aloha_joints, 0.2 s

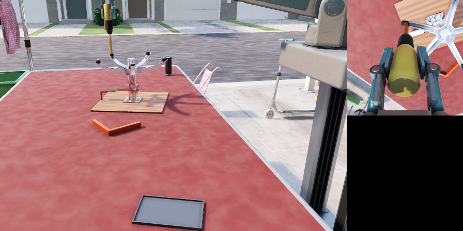R joints 36 101 227 227 -1 -101 -90, 775 -528 371, 0 -2 -100, -81 58 -1, 34. Torso joints 694. Base. Camera 782 954 456, -19 -91 -36, -98 20 0
[0.623, 1.763, 0.227, 0.227, -0.023, -1.757, -1.577, 0.36, 0.694, 0.000, 0.000, 0.000]

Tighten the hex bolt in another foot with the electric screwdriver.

[0.623, 1.759, 0.227, 0.227, -0.022, -1.757, -1.575, 0.21, 0.694, 0.000, 0.000, 0.000]
